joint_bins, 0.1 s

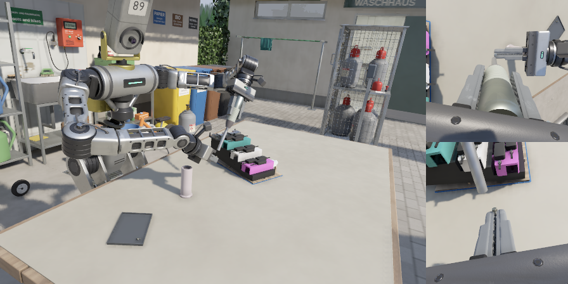R joints 64 35 -80 99 -91 34 -24, 476 32 118, 21 80 -56, 97 -25 -1, 2. L joints 85 40 -64 87 -76 89 22, 499 123 279, 4 -51 -86, -45 -78 44, 34. Torso joints 366. Base. Camera 963 -850 526, -46 83 -32, 86 51 7

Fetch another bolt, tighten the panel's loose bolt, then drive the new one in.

128 128 128 128 128 128 128 0 127 127 127 127 127 127 128 55 128 128 128 128
